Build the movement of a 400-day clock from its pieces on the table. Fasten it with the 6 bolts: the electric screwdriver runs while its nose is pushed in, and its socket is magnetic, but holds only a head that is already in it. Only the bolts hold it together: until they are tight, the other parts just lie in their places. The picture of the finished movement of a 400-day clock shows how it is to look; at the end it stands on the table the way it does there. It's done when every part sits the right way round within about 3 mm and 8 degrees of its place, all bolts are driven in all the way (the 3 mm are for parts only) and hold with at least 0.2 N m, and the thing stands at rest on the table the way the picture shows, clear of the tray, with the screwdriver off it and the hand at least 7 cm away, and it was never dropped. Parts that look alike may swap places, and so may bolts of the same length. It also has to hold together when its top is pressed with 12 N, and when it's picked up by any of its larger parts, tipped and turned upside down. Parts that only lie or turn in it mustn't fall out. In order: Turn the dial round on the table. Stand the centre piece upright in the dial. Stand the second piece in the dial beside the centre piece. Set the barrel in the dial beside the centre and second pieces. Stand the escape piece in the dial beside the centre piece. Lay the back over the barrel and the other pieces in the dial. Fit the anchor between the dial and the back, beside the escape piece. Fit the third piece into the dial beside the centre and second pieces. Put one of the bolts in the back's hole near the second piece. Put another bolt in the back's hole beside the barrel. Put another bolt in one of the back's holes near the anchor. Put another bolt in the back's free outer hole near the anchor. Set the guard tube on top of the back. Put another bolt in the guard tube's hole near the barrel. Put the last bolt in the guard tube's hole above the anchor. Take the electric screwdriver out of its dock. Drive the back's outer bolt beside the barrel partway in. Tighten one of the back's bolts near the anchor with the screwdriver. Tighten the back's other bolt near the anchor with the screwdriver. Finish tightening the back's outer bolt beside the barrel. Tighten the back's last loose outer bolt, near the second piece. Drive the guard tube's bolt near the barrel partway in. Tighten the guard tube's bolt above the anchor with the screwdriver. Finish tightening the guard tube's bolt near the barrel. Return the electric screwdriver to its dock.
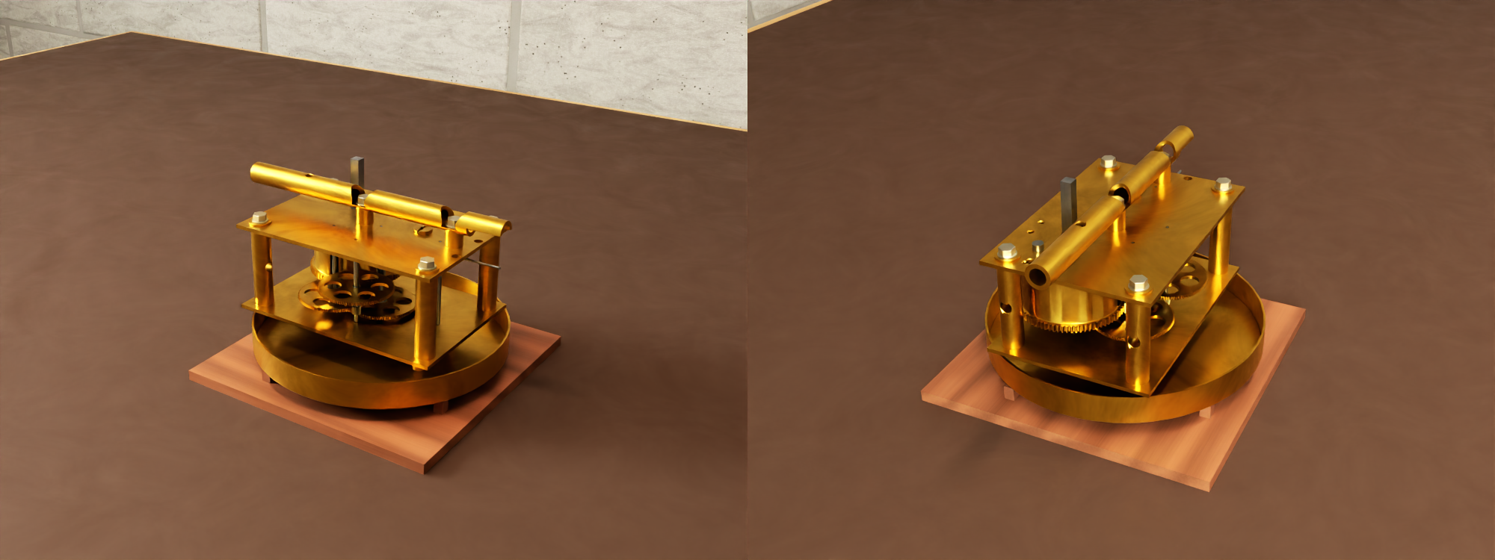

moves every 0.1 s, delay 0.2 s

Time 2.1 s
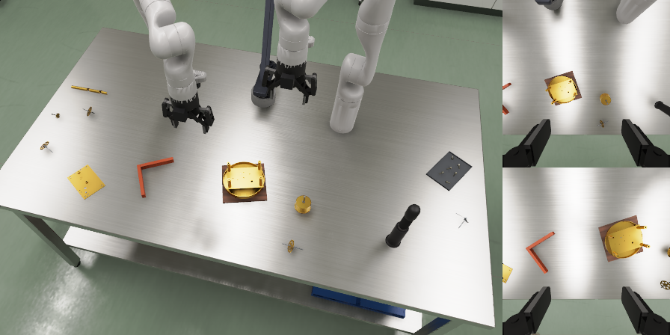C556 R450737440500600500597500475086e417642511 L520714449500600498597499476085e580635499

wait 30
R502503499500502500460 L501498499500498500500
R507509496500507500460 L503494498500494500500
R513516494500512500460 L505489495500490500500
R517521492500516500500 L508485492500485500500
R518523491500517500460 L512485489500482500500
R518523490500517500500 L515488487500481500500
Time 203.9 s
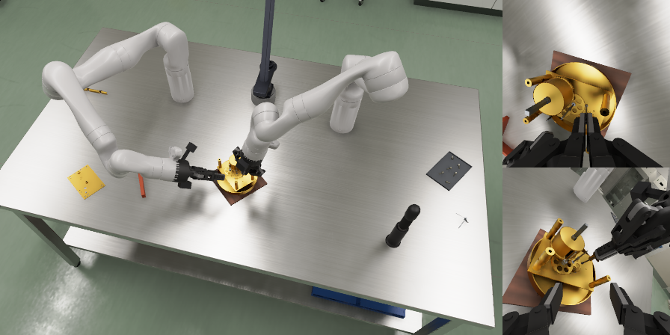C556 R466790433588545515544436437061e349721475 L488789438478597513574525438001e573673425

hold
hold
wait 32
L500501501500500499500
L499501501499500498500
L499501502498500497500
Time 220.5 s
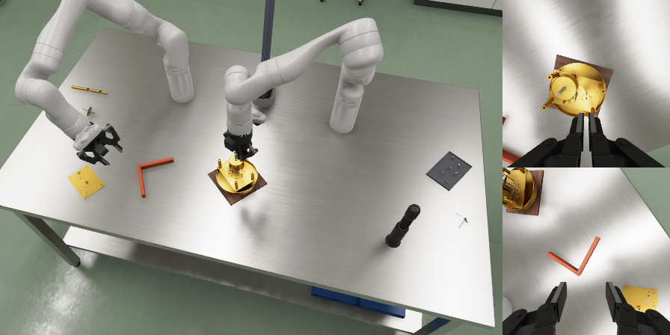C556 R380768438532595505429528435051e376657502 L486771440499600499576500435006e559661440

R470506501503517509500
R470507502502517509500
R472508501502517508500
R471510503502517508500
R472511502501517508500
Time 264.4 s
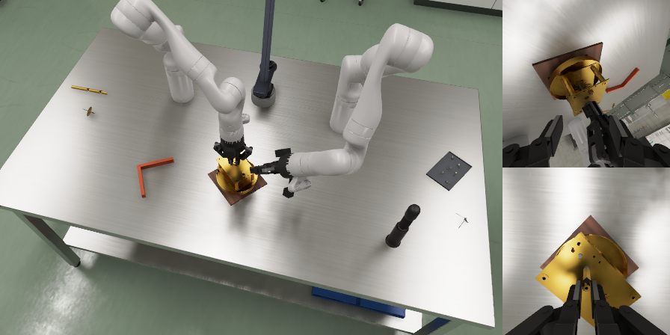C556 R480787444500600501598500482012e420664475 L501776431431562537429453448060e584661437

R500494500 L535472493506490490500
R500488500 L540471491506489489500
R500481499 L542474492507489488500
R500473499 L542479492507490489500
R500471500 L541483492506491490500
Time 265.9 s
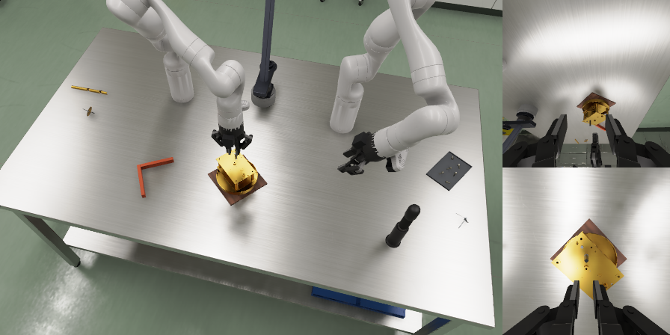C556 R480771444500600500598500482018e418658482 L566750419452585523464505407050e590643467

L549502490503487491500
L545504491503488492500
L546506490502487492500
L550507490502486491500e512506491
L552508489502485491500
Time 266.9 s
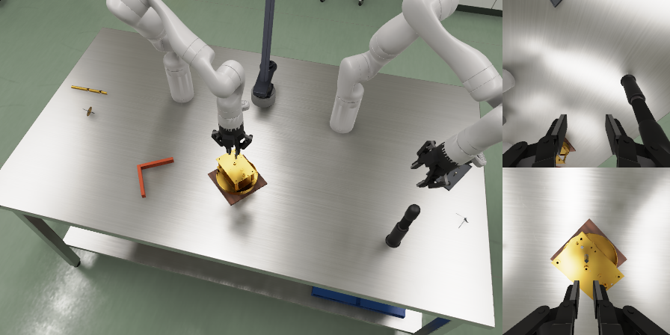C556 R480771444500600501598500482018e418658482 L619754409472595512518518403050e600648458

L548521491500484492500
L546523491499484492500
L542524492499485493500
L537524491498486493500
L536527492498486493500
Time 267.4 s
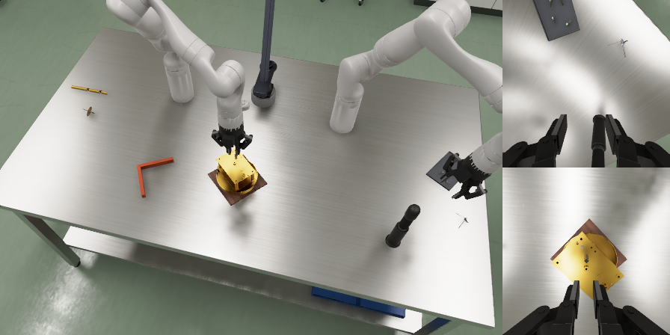C556 R480771444500600501598500482018e418658482 L644765404483598506547514413050e607655450

L536532492498485493500
L535537493498484493500
L530538493497485494500
L521529496497489495500
L513517498498494497500
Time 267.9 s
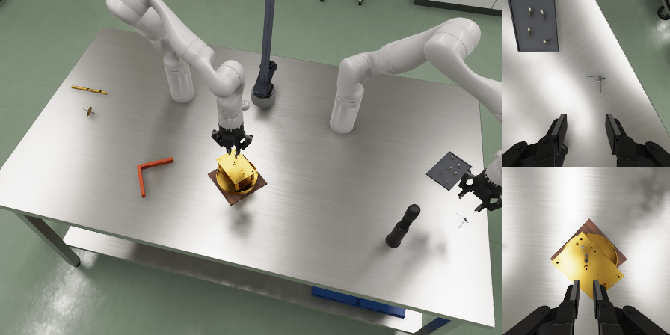C556 R480771444500600501598500482018e418658482 L664780400494600501570505428050e614664441

L505507498499497498500
hold
hold
hold
hold
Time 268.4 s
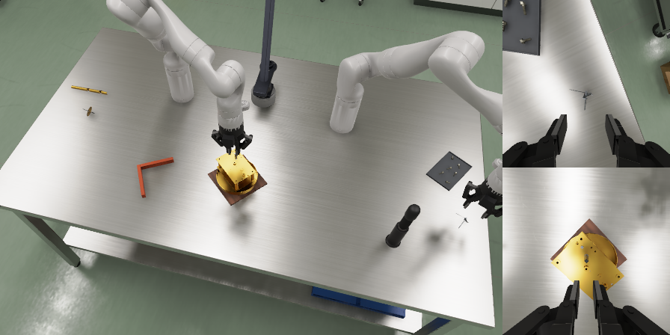C556 R480771444500600501598500482018e418658481 L670789399498600498578500437050e616668438

hold
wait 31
L501501500
hold
hold
hold
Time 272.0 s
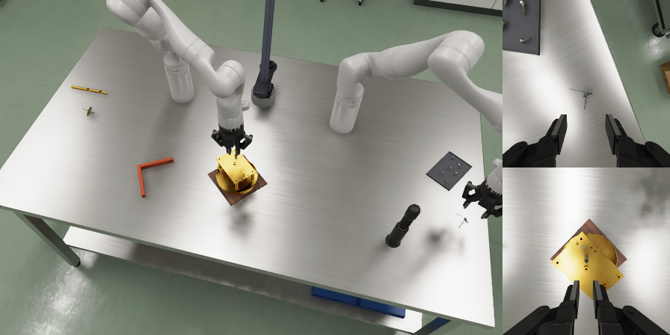C556 R480771444500600501598500482018e418658481 L670789399499600498578500437050e616668438

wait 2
L499504500500501500462
L498512499500502500500
L496522498501504500500
L496528497501505500500
L496528497500504500500
L498525499
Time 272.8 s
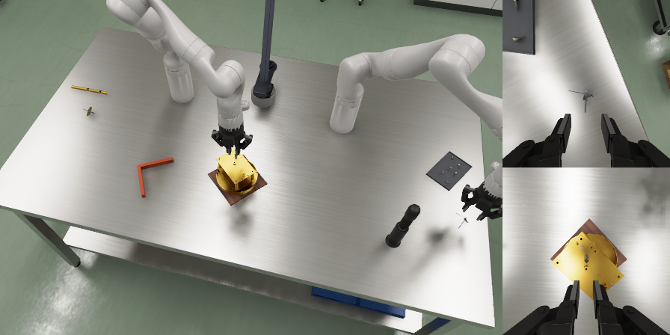C556 R480771444500600501598500482018e418658481 L670794399498600498576500435029e617670436

L500520500499501500500
L500515500
L499510500
L500506500
L500503500500500500488
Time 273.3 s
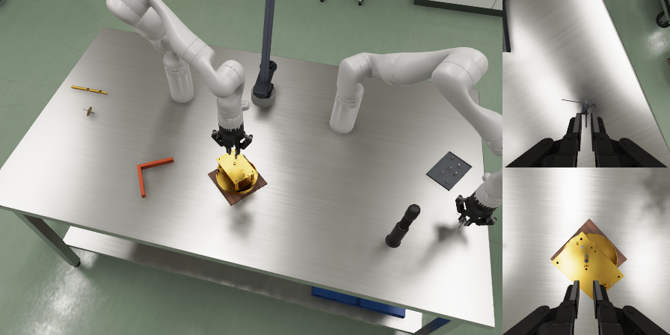C556 R480771444500600501598500482018e418658481 L669806398498600498573500431012e620676432

hold
hold
hold
hold
hold
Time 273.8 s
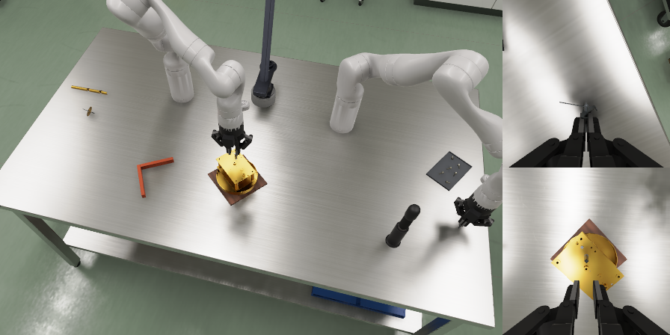C556 R480771444500600501598500482018e418658481 L668808398498600498573500431001e620677431

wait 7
Le493503494
hold
hold
hold
hold
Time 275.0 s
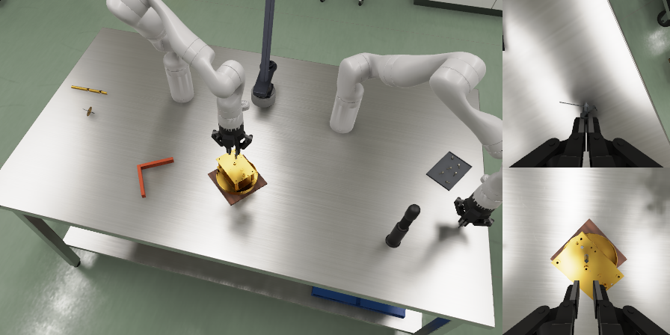C556 R480771444500600501598500482018e418658481 L668807398498600498573500431001e619677430

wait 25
L500498500
L501493500
L500486500
L498479500500501500500
L493473500501504500500
L485465500501508500500
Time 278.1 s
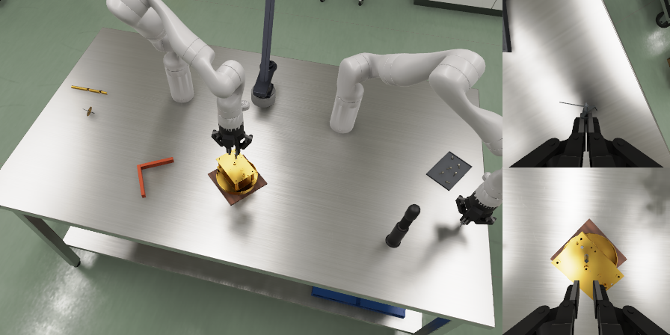C556 R480771444500600501598500482018e418658481 L668804398498600498573500431001e618676431

L477459500500511500500
L470458501500513500500
L466460502501513500500
L461461501501514500500
L459464501501515500500
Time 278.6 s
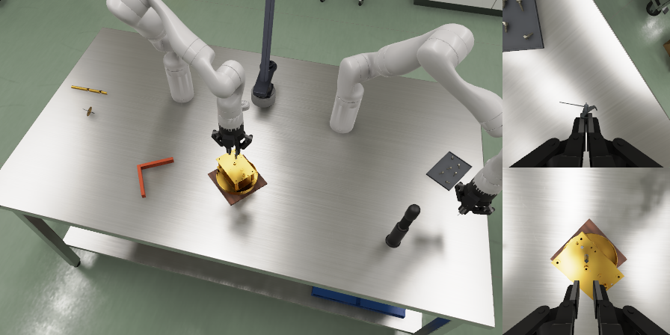C556 R480771444500600501598500482018e418658481 L658784398498600498560500420001e609664439

L455468502501515500500
L453472501500514501500
L452475502500514501500
L454479503501514500500
L452482502501514500500
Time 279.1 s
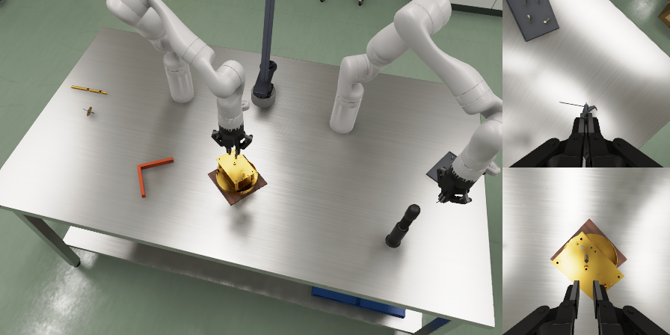C556 R480771444500600501598500482018e418658481 L635767399498600499537500407001e594651451

L451484502501513500500
L450487502500513500500
L449488502500514500500
L448491502500514500500
L447492502500514501500
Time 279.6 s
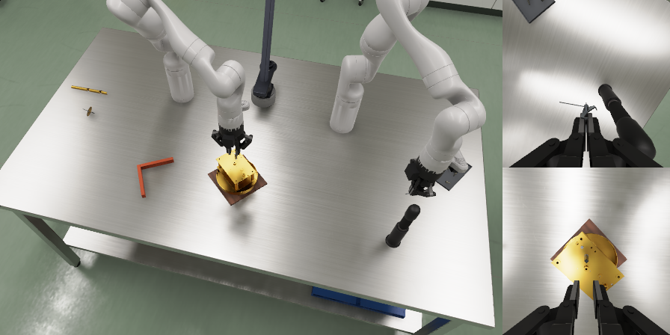C556 R480771444500600501598500482018e418658481 L610758400498600500513500401001e584644463

L447496502501514501500
L447498502501514500500
L446500503500514500500
L446502503500514501500
L447505502500514501500
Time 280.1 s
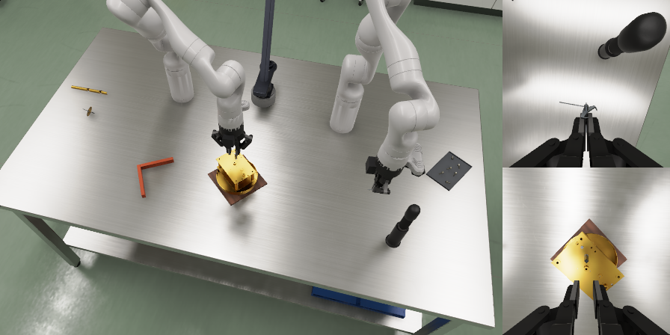C556 R480771444500600501598500482018e418658481 L582756400498600501487501401001e576642469

L447507501500514500500
L448509501500514500500
L449512502500513501500
L451514502500513501500
L452516502500513501500
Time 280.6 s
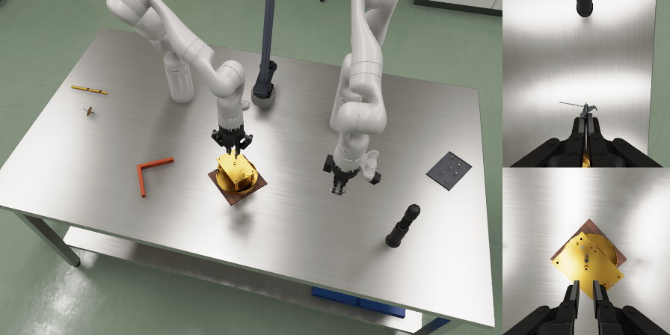C556 R480771444500600501598500482018e418658481 L555759401498600502463501407001e569643468

L452518503500514500500e484509486
L453521502500514500500
L453524502499514501500
L455528502500514501500
L456532502500514501500
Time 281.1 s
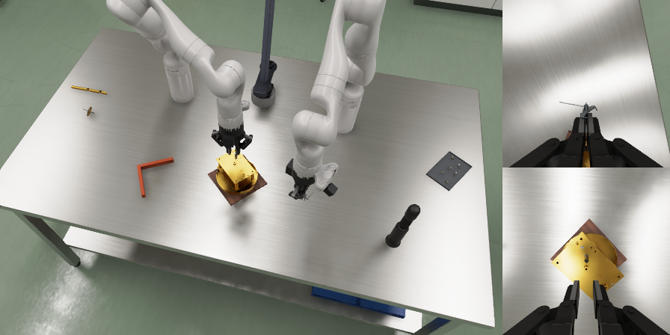C556 R480771444500600501598500482018e418658481 L529768401498600503441501419001e559648461

L458535501500514501500
L462539501499514501500
L466541501499514501500
L471542502500513501500
L478538500499510501500
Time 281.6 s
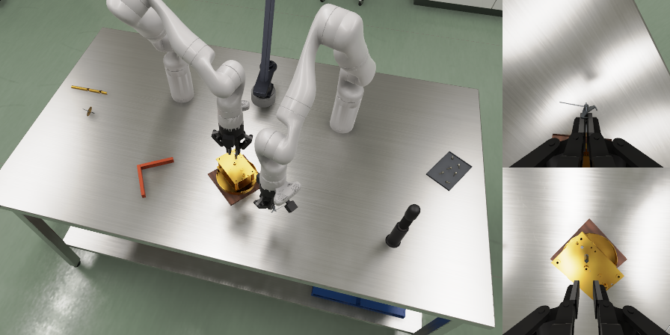C556 R480771444500600501598500482018e418658481 L507787402498600503422500437001e546658451

L487533500499507501500
L495526500
L500519500500501500500
L500513500
L500508500
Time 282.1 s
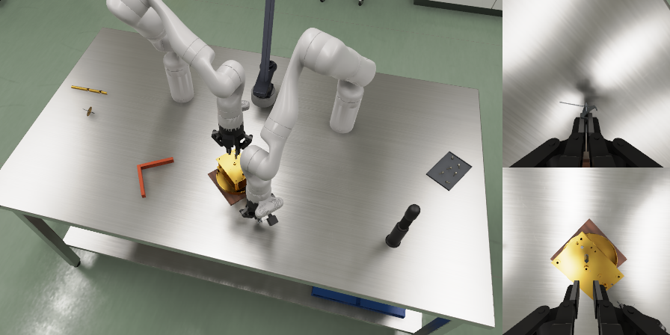C556 R480771444500600501598500482018e418658481 L499804402498600503415500448001e537669443

L500505501
hold
L500501500
hold
hold
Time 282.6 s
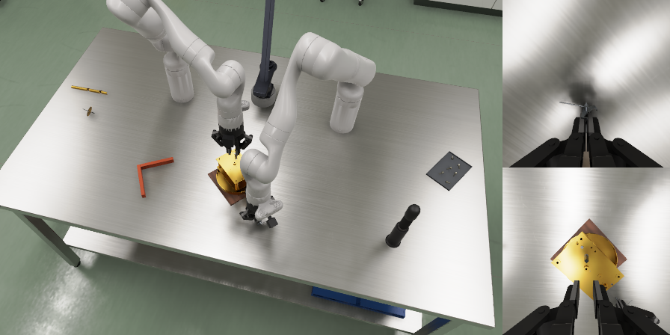C556 R480771444500600501598500482018e418658481 L499807402498600503414500448001e535671442

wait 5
L500500500500500500514
L500500500500500500507
hold
hold
hold
hold
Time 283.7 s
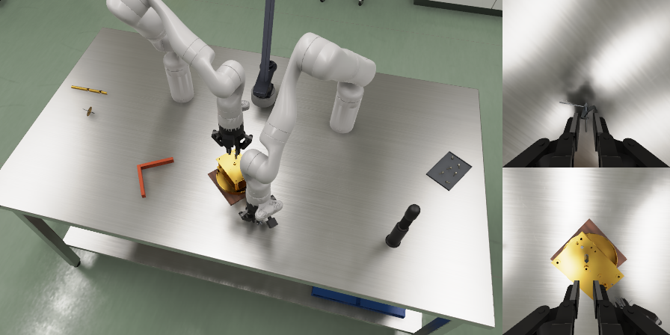C556 R480771444500600501598500482018e418658481 L499807402498600503414500448012e535671442

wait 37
R500501499500502500532 L500499500
R501501497500505500500 L500495500
R503502494500509500500 L500489500
R504503491500514500500 L501481499
R504505489500517500500 L503475500
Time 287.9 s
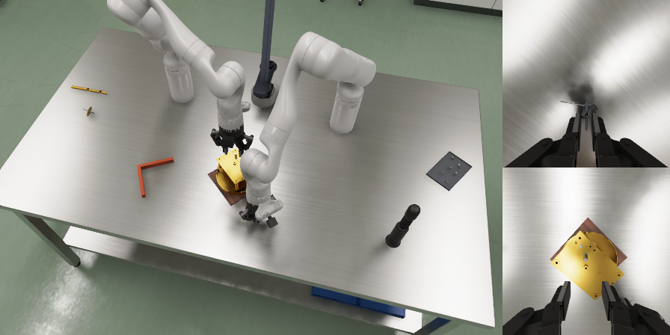C556 R480772443500600501597500477051e418658481 L499806402498600503414500448013e535671442

R505505489500518500500 L506469502
R506505490500517500500 L511465506
R506504489500517500500 L519465511
R505504489500517500500 L525465514
R504504489500517500500 L528464516
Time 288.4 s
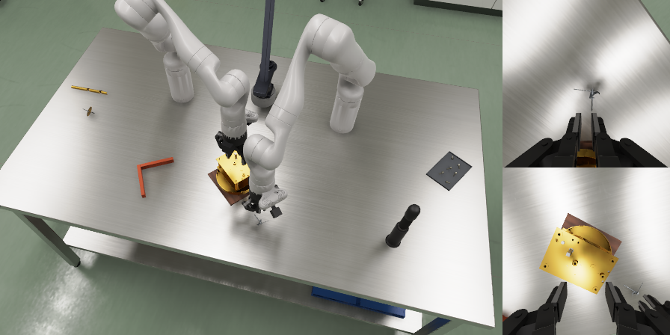C556 R483774438500600501586500449050e423660479 L503791404498600503414500448013e541663448

R505504490500517500500 L529463516499500499500
R505504489500518500500 L529464516
R505505490500518500500 L529465516
R504504489500518500500 L529465516
R506504489500518500500 L528465516
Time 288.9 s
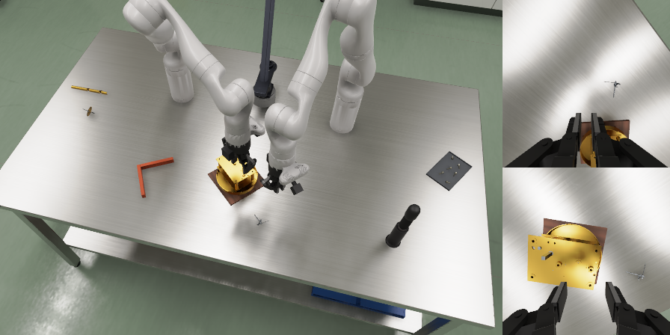C556 R485776432500600501565501424050e428662477 L517772412498600502415499448013e554649462

R505504488500518500500 L528465516
R505505489500518500500 L528465516500500500500
R505505489499518500500 L530464516
R506504489499517500500 L530464516500500499500
R505505490500517500500 L527467516500500499500
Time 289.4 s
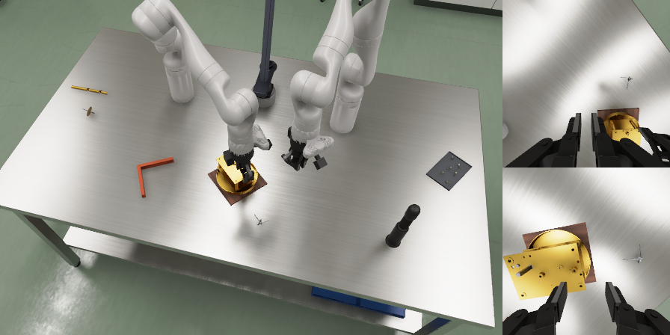C556 R487779426500600502537501407050e433665474 L532754421498600501415499448013e568640479

R504504489500518501500 L522472513
R505505489500518500500 L515481508
R505504489500517500500 L508489504
R504505488500517500500
R505505490500517500500
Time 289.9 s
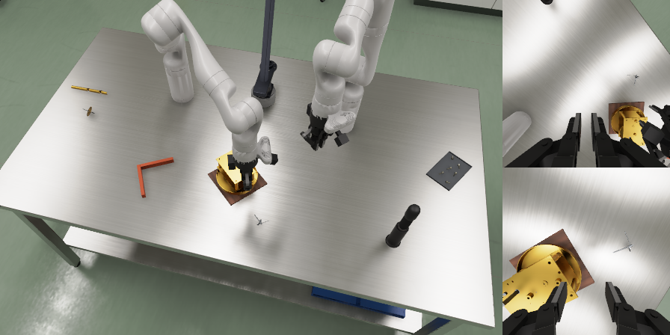C556 R490781421501600501505501400050e439668472 L544740428498600500415499448013e578636494

R505505489500518500500
R506505488500519500500
R505505489500519501500
R504504488500518501500
R505504489500517500500
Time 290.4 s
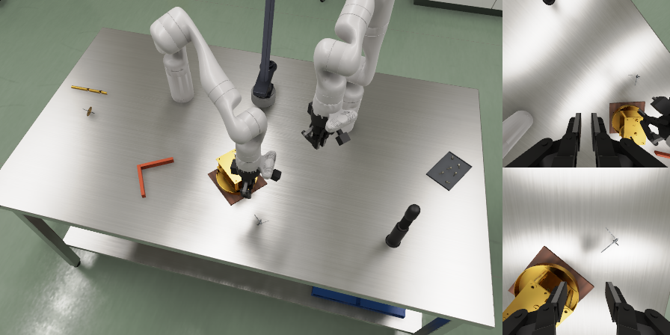C556 R492784415501600502472502404050e444673470 L544739428499600501415499448013e578636495

R505506490500517500500
R505504489499517500500
R506503490500517500500
R504505489500517501500
R504504489500517501500
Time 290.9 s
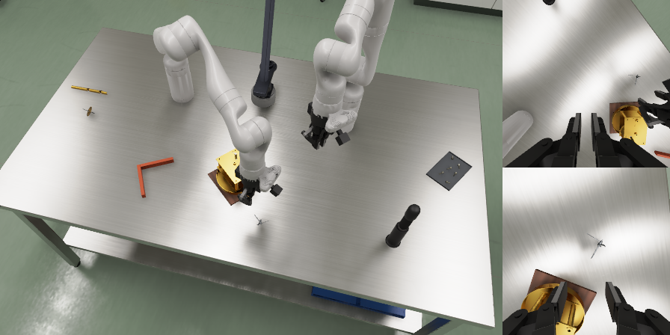C556 R495786410501600502443502418050e450677467 L544739428499600501415499448013e578636495

R506505489500518500500
R505505489500518500500
R504504489500517500500
R504504492500514500500
R503502494499509500500
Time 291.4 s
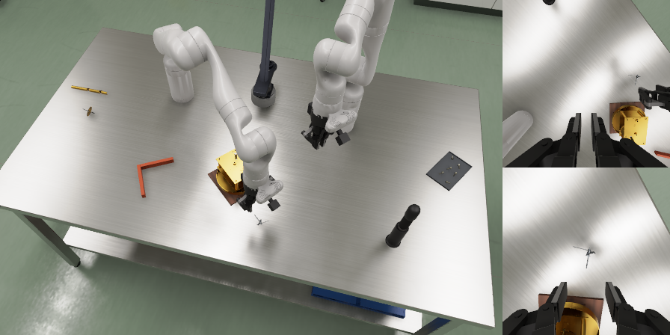C556 R497788404501600502420502440050e455684465 L544739428499600501415499448013e578636495

R502502497500505500500
hold
hold
hold
hold
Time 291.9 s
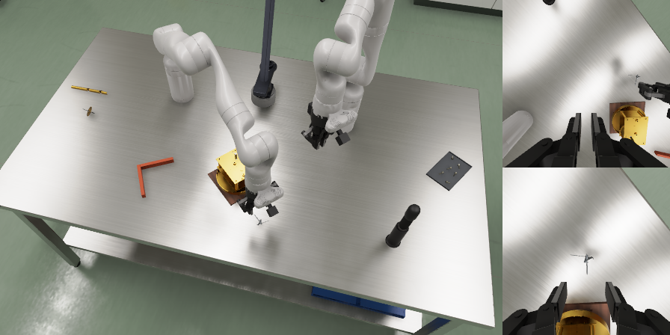C556 R498789402501600502413502450050e457687463 L544739428499600501415499448013e578636495

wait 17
R500504500500500500462
R500512501
R499521501
R498528501499499500500
R499530501
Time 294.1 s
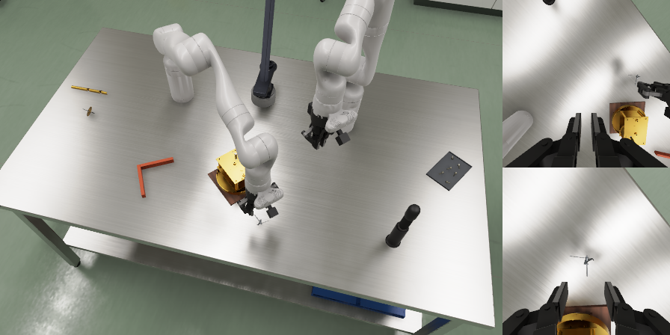C556 R498792402501600502413502450038e457687463 L544739428499600501415499448013e578636495

R499527501
R500521500
R500516500
R500512501
R500506500
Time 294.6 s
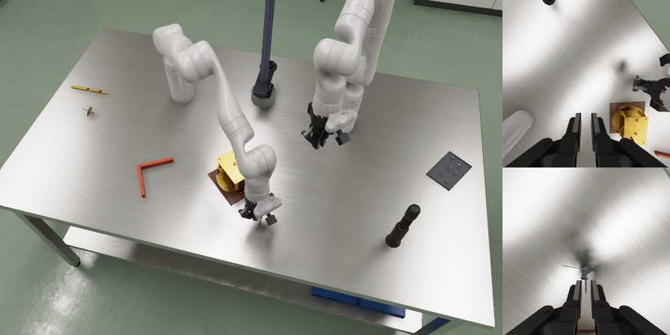C556 R498805402501600501414502449012e458692461 L544739428499600501415499448013e578636495

R500502499500499500488
hold
R500501500500500500500
R500500500
hold
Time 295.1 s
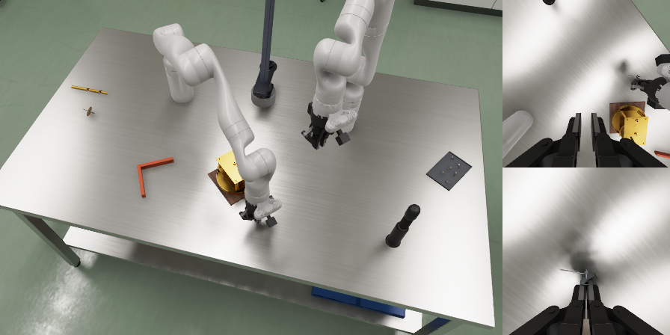C556 R498808402501600501414502449002e458694460 L544739428499600501415499448013e578636495

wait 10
L499499499
R500495500 L494494498502497501500
R500488500 L488488495504493502500
R499478499498502499500 L481484492506489503500
R498472500496504497500 L477483490508487503500
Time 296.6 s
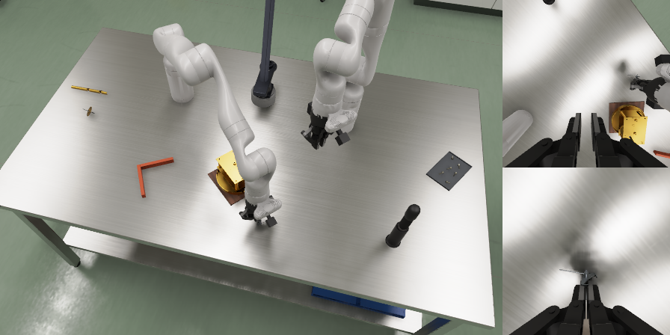C556 R497808403501600501414502449002e458693460 L543738428498600502415499447013e577636494

R496466501492507495500 L474486490509487503500
R494461502490509493500 L473490489508487503500
R493458503488511492500 L471493489509486502500
R489458503488512491500 L468495488510486502500
R489463505489510491500 L467498487510486502500
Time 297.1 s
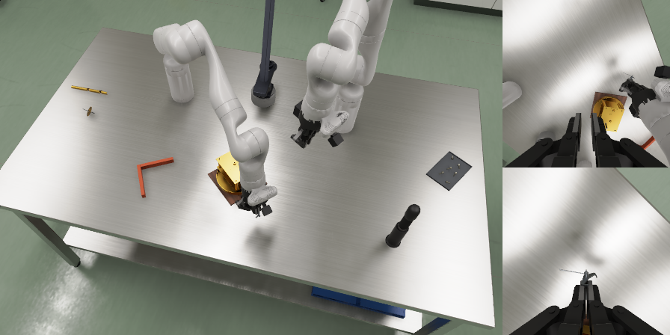C556 R496792403507599491410503457002e452677468 L531731423491599513429503430013e571638482

R488466505490509491500 L467500487510486502500
R485468507491509491500 L468503487510486501500
R480469507491510491500 L468505487511486501500
R477472509491509490500 L469507488510487501500
R475478512491509489500 L472508489510488500500
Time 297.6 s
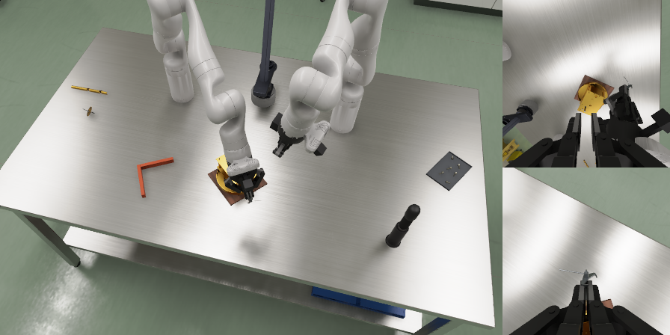C556 R490774406519593469404511473002e441656486 L515729416484595526449515415013e561645465

R472486513491509488500 L473510490510489500500
R471494513491508488500 L473513489510488500500
R473505512492507489500 L474515489510488500500
R477511509493507490500 L477516491510489499500
R482516508494506491500 L479517491510489499500
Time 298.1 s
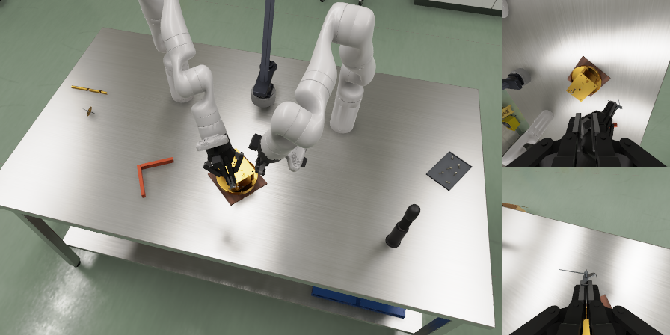C556 R476764411530582451405527486002e426645502 L500734410476589538469530410013e552657449

R487514505495504493500 L478520491511488499500
R493510503497502495500 L478525491512488498500
R498505500 L480527492512488497500
L483526493512489498500
L485526494512489498500
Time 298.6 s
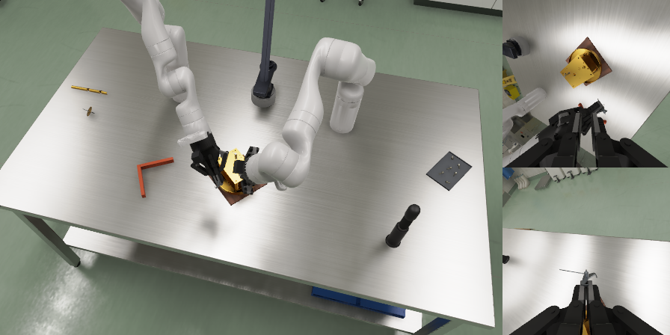C556 R468770415536572440408539492002e411648498 L488744405470582549489548413013e545671436

L488527495511490497500
L491520497508493498500
R500500500 L495512498505496499500
L498506499502498500500
hold
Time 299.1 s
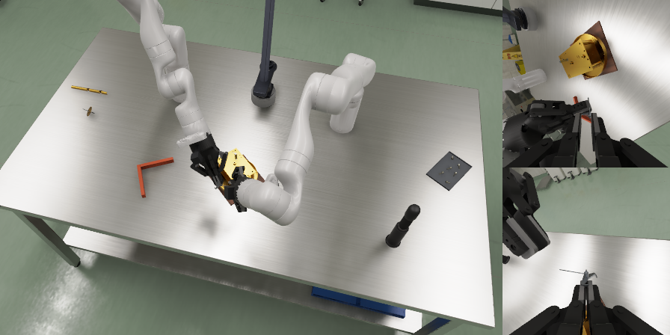C556 R468771415536571440408539492002e411648497 L481757402464573559506564424013e541687425

hold
hold
hold
hold
hold
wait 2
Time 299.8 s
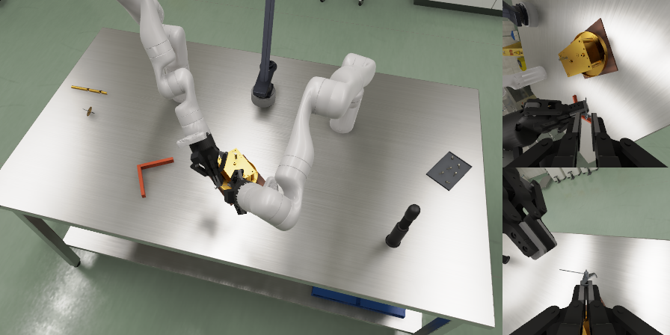C556 R468771415536571440408539492002e411648497 L481758402463572559507566425013e542688424

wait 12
L499502501
L498504503
L496507507501499500500
L494510509
L494510509
L495508507
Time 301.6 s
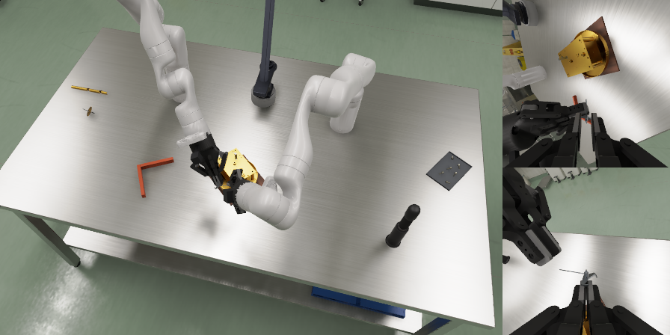C556 R468771415536571440408539492002e411648497 L479760404463571560508566426013e541687425

L497506506
L497506506
L497505504
L499503502500500500487
hold
